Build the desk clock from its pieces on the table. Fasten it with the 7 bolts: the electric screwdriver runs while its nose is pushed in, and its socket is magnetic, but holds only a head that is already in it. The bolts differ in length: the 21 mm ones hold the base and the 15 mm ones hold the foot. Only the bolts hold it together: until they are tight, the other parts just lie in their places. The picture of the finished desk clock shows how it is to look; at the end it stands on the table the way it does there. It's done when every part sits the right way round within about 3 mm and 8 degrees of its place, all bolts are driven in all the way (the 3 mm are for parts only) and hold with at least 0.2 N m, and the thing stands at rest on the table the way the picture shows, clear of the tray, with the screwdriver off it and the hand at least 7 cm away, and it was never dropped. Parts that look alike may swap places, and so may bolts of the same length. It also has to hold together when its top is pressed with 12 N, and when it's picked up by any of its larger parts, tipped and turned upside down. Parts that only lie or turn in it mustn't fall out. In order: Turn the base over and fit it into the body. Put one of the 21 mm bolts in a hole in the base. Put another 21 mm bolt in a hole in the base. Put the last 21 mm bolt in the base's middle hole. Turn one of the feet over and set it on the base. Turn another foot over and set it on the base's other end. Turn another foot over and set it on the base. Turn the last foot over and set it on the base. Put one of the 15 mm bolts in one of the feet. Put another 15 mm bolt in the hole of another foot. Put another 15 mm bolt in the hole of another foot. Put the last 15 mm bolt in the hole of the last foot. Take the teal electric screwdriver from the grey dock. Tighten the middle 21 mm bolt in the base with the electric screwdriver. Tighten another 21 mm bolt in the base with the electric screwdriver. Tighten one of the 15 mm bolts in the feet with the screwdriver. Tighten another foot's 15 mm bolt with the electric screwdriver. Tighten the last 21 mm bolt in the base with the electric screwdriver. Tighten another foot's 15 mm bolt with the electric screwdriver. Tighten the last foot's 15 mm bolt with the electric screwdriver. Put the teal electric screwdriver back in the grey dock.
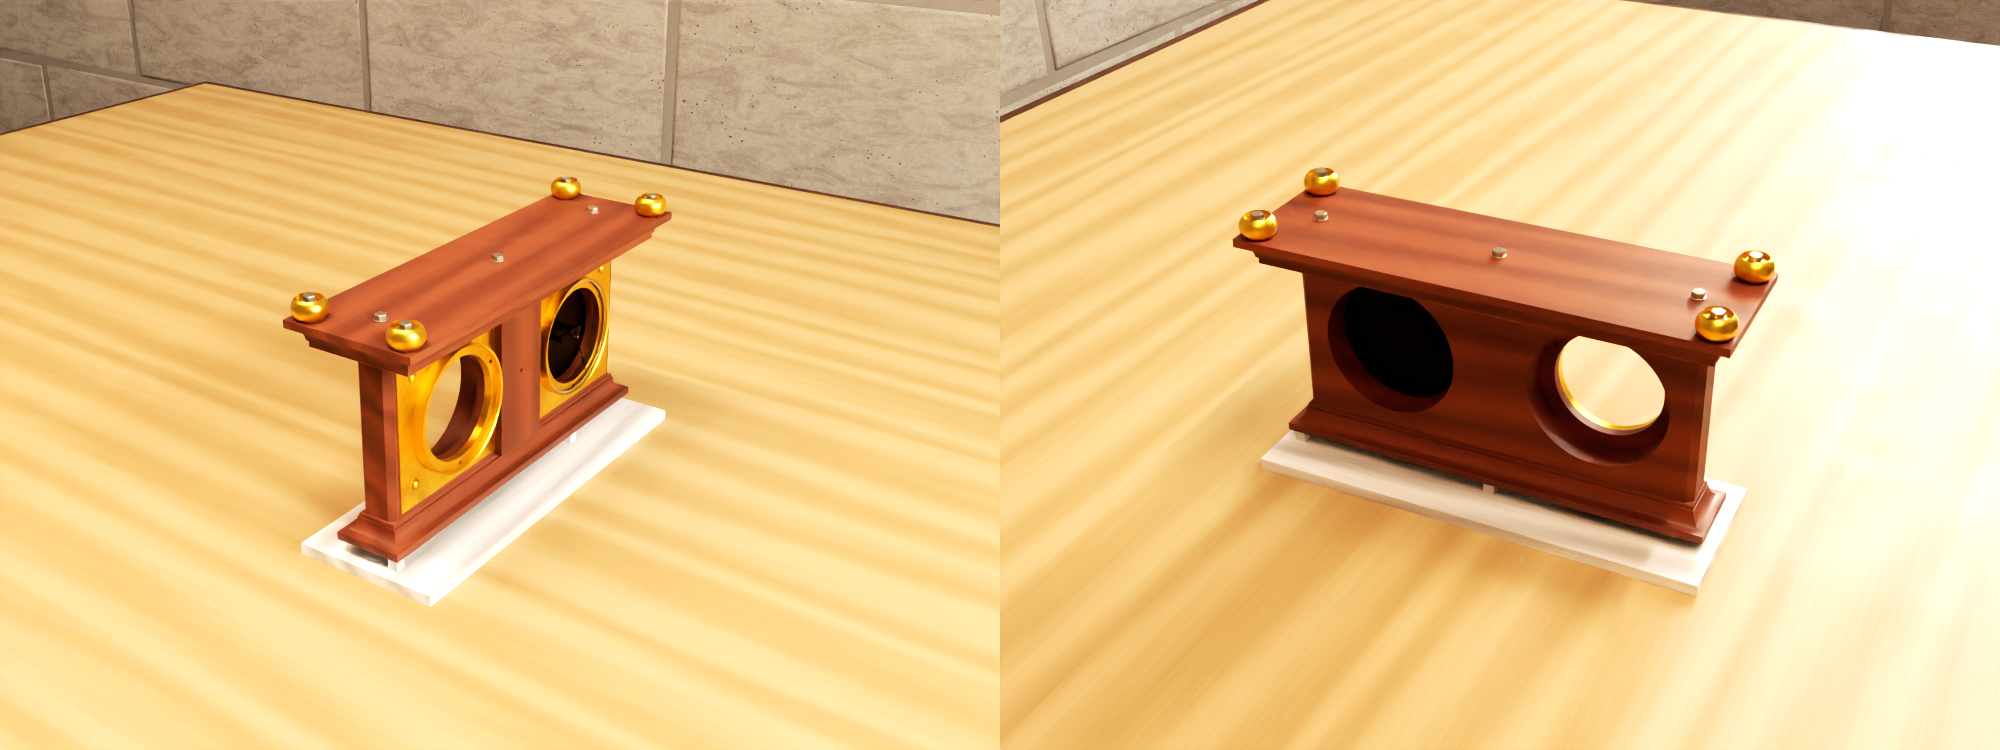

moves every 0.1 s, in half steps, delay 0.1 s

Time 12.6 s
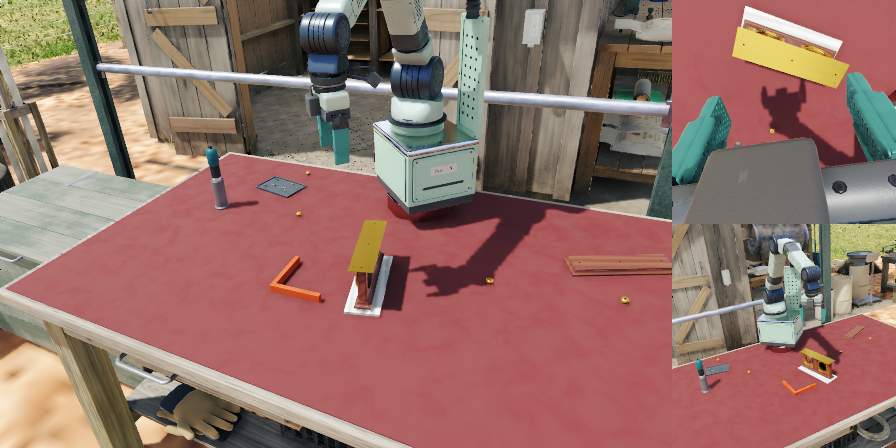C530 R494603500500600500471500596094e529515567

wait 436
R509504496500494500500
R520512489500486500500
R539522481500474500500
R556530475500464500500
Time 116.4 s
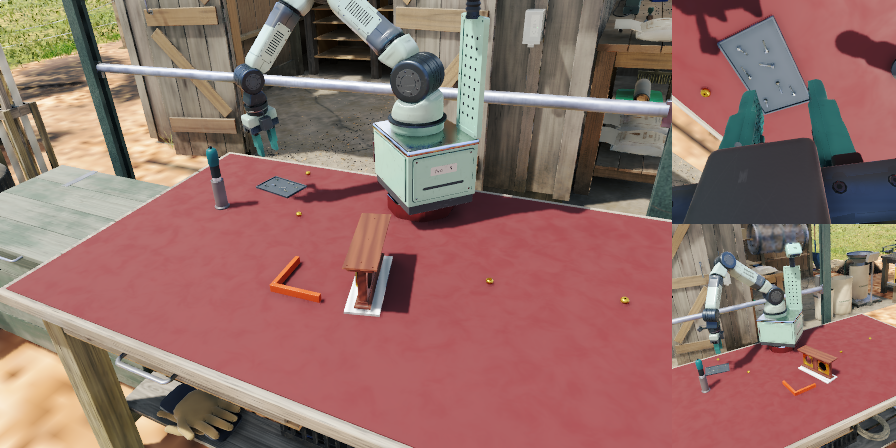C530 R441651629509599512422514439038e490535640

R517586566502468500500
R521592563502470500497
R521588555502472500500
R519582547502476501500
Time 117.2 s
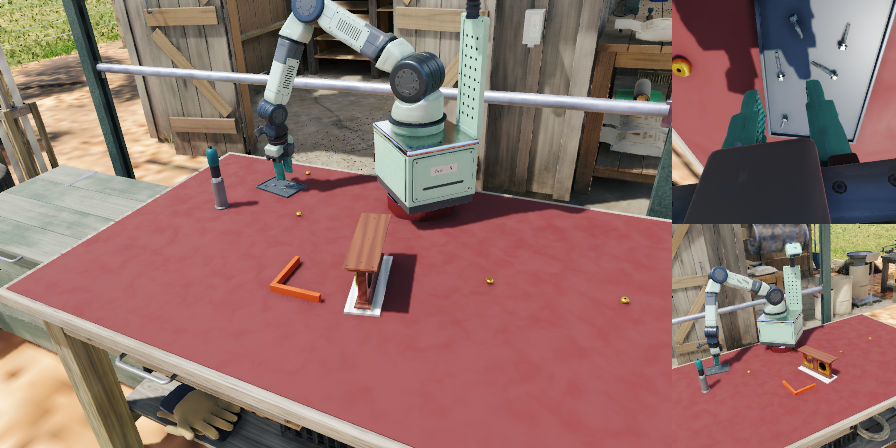C530 R448683651504599517451516414035e483553651

R498504500
R500502500
hold
hold
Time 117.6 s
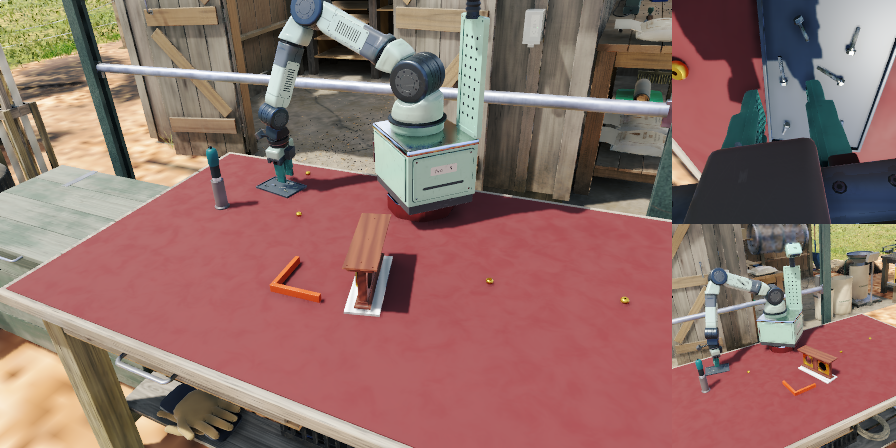C530 R448685652504599517452517414035e482554651

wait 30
R500500500500500500489
R498504500
R497506503500502500476
R497508505500504500500
R499510504500504500495
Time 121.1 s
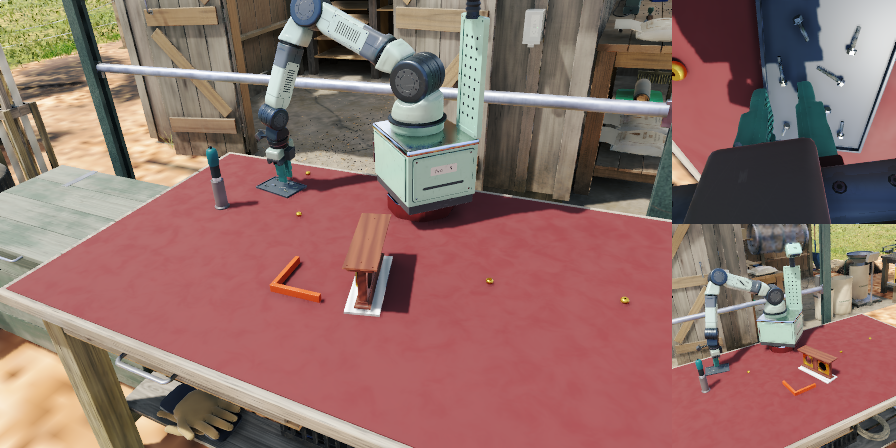C530 R447685652504599517451517414015e482555651

R500512502
R499512502
R499510502
R500506500
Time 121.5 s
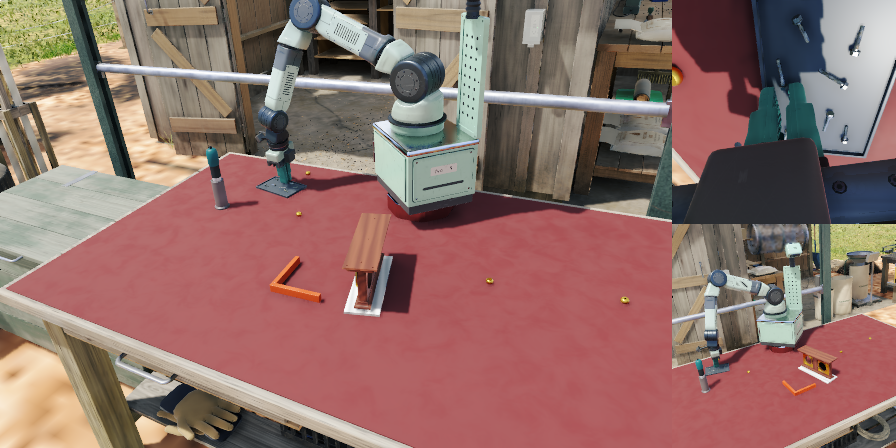C530 R447688653504599517450517415010e481557651

R500504500
R500506500
hold
R502504500
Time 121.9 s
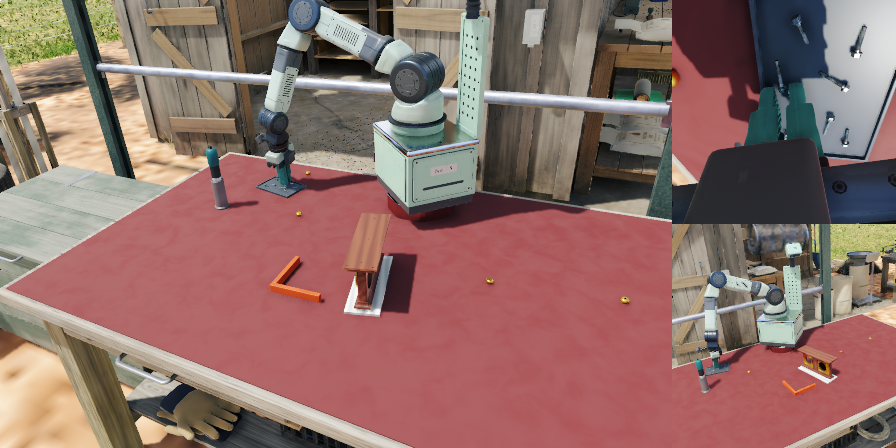C530 R447689653504599517450517415010e480558651

R500500500
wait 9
R502500500500500500490
hold
hold
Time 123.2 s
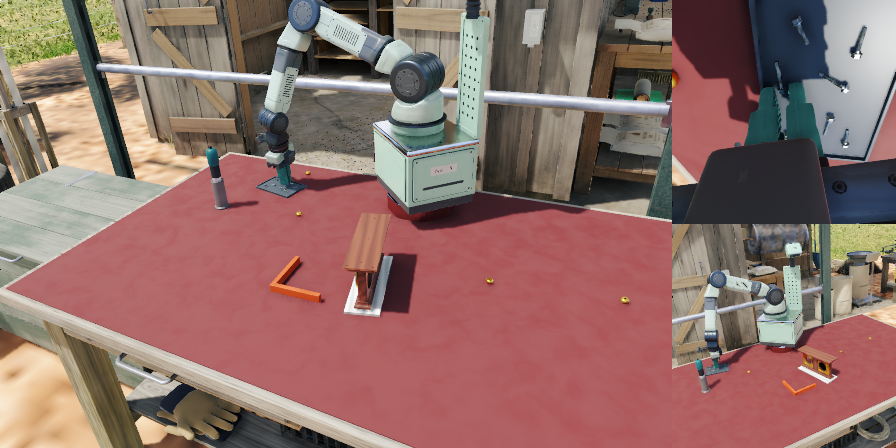C530 R447689653504599517450516415009e480558651

hold
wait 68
R500496500
R500492500
R498484499500502500500
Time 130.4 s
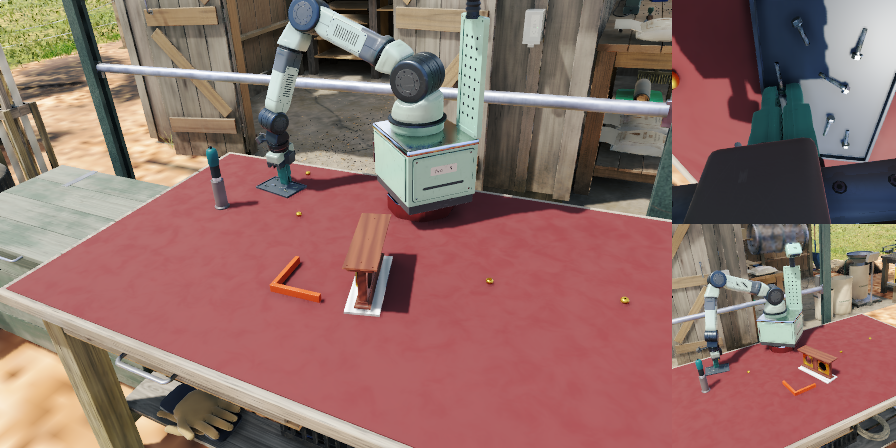C530 R447689653504599517450517415006e480558651

R497474495500504500500
R493458487500508500500
R490442476500512500500
R485428462500518500500
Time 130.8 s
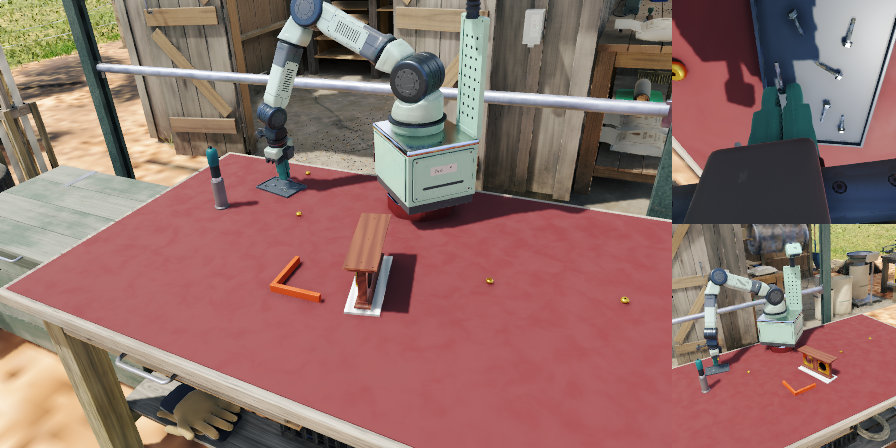C530 R447683652505599517447516417006e482554651

R480416451498522500500
R477408446498526500500
R479408443498528500500
R480406439498530500500
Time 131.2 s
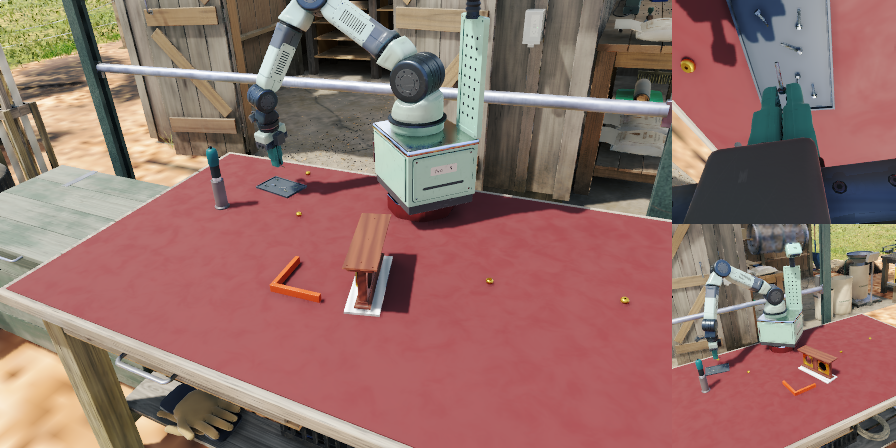C530 R443666642506599515435516426006e487543645

R482404439500530500500
R483412436500530500500
R482420432498532500500
R485440426498534500500
